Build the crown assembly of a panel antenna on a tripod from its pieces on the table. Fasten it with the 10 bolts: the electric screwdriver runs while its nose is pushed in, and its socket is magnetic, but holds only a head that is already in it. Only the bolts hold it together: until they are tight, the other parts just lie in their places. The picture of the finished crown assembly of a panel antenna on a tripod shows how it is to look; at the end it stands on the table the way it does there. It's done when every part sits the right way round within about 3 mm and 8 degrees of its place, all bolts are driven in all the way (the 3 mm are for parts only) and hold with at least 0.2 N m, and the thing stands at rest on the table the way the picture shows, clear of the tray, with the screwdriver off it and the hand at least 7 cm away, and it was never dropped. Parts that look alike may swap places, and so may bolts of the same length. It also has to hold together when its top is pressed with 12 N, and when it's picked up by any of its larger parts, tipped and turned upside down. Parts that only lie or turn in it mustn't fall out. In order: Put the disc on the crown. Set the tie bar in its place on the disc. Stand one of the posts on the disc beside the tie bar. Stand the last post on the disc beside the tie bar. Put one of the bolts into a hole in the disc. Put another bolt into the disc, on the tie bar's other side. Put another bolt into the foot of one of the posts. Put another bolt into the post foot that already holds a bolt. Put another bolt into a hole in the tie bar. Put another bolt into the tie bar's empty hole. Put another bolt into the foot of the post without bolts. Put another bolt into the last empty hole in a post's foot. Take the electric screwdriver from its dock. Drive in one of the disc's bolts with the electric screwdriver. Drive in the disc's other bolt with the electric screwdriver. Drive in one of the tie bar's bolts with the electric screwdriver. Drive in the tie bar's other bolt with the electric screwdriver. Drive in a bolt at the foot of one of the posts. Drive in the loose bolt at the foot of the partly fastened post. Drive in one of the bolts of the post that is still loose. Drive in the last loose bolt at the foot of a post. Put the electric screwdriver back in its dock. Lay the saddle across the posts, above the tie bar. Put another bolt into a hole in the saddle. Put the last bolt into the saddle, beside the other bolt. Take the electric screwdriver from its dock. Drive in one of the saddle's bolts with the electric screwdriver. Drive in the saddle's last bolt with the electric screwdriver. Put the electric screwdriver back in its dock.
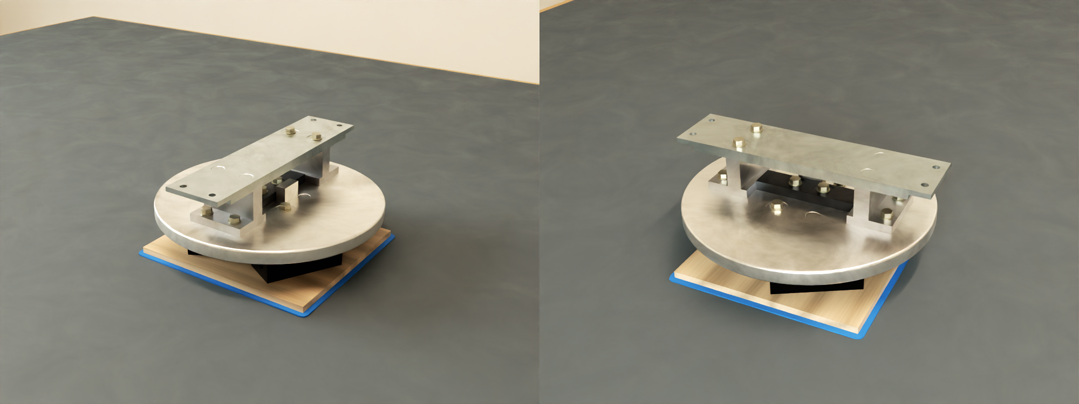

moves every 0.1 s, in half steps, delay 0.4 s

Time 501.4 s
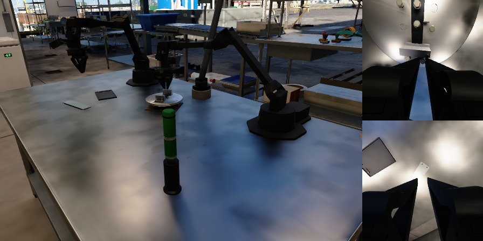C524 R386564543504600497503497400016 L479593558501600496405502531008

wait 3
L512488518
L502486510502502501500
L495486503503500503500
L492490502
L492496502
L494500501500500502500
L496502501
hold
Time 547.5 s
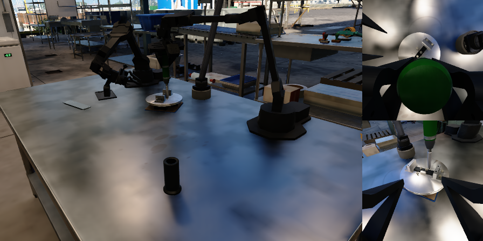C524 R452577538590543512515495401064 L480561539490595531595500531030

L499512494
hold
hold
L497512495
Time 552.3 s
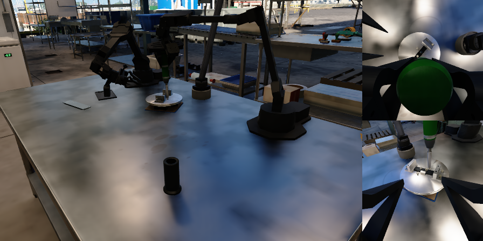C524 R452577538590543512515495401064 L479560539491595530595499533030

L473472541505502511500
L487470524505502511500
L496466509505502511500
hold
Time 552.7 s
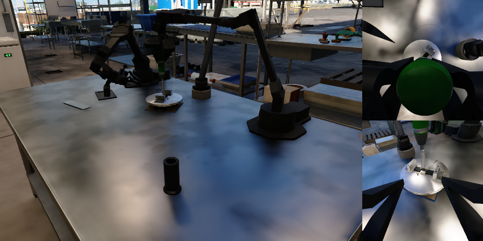C524 R452577538590543512515495401064 L474556544489594531595500532030

hold
L500466502506500509500
hold
hold
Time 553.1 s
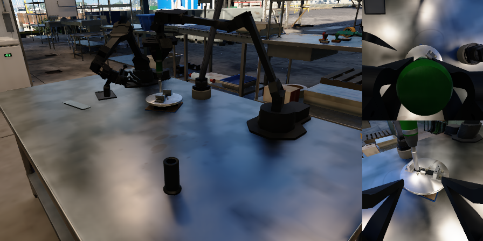C524 R452577538590543512515495401064 L472556548487594531595502531030

hold
hold
hold
hold
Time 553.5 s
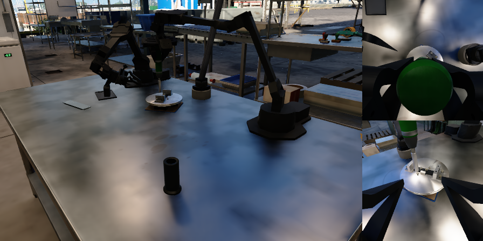C524 R452577538590543512515495401064 L472557548487594531595503531030

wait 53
L502462501
L501470504504502507500
L499478506503502505500
L499484506503500503500
L497488507
L497492507502500501500
L497494505
L497492505502500501500
L497490505
L497492505502500501500
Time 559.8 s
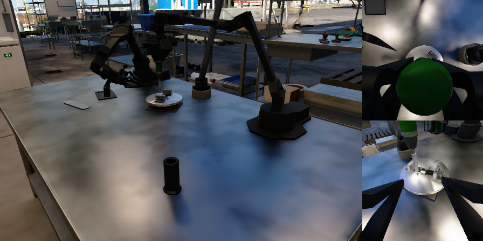C524 R452577538590543512515495401064 L472557548487594531595503531030

L497490505
L497488505
hold
hold
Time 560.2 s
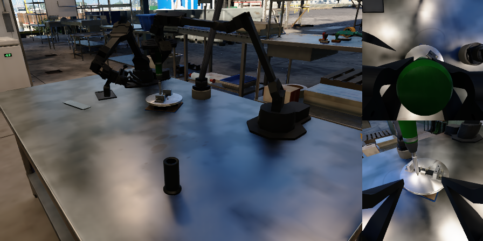C524 R452577538590543512515495401064 L472559548488594531595502531030

hold
hold
hold
hold
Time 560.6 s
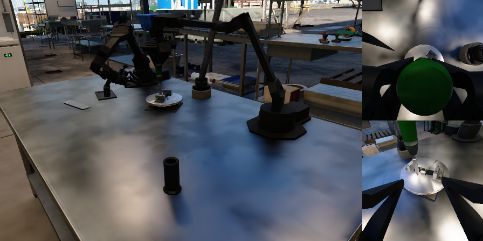C524 R452577538590543512515495401064 L472561548489595530595501531030

hold
hold
hold
hold
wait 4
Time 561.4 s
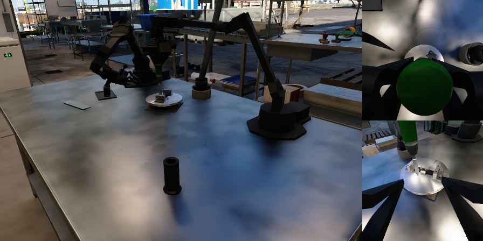C524 R452577538590543512515495401064 L472561548489595530595501531030

hold
hold
hold
hold
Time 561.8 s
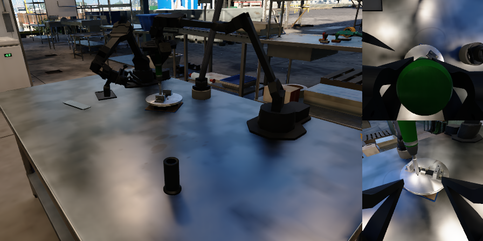C524 R452577538590543512515495401064 L472561548489595530595501531030

hold
hold
hold
hold
hold
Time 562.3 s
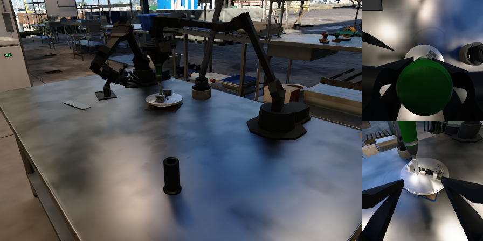C524 R452577538590543512515495401064 L472561548489595530595501531030

hold
hold
hold
hold
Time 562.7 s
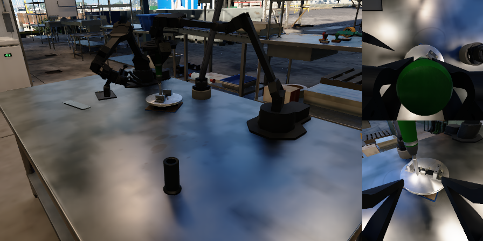C524 R452577538590543512515495401064 L472561548489595530595501531030

hold
hold
hold
hold
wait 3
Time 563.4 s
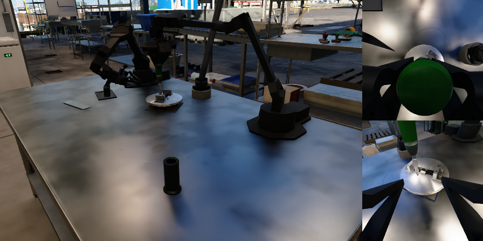C524 R452577538590543512515495401064 L472561548489595530595501531030

hold
hold
hold
hold
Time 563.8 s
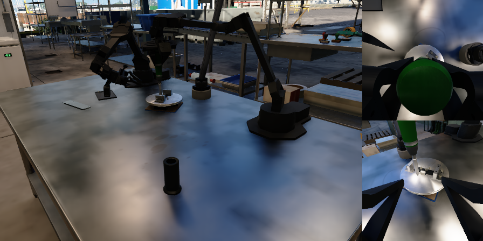C524 R452577538590543512515495401064 L472561548489595530595501531030

hold
hold
hold
hold
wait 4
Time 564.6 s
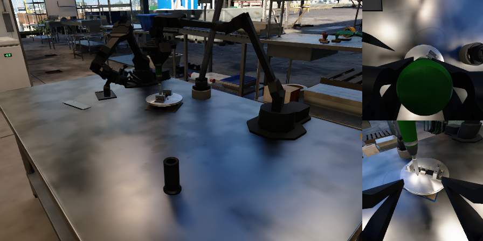C524 R452577538590543512515495401064 L472561548489595530595501531030

hold
hold
hold
hold
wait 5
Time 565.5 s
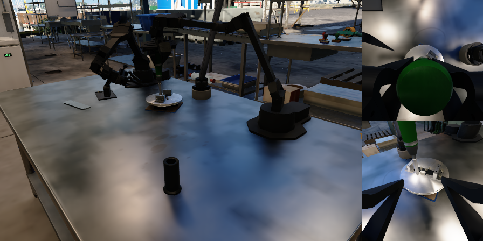C524 R452577538590543512515495401064 L472561548489595531595501531030

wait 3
L499484502503500503500
L498492500500500502500
L498500499500500500500
L498504499
L497506497498500500500
L497508497498500499500
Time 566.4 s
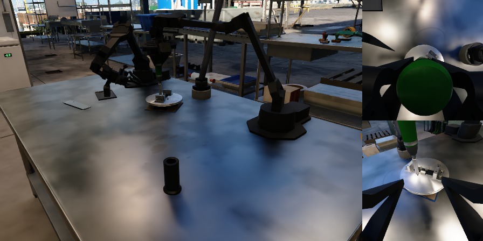C524 R452577538590543512515495401064 L472561548489595531595501531030

L497510497
L497510497
L497510497
hold
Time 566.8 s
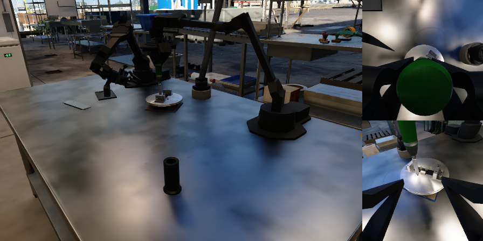C524 R452577538590543512515495401064 L472561548489595530595501531030

hold
L497512497498500499500
hold
L499514496
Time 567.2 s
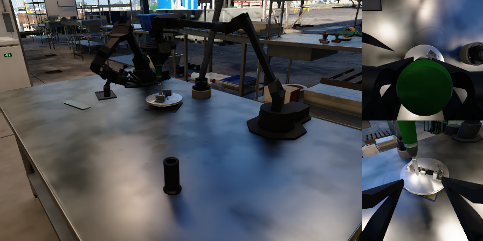C524 R452577538590543512515495401064 L472561548489595530595501531030

hold
L499514496
hold
L499512496498500499500
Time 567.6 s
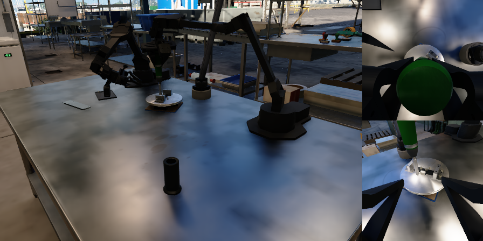C524 R452577538590543512515495401064 L472562548490595530595501531030

hold
hold
hold
L499512496
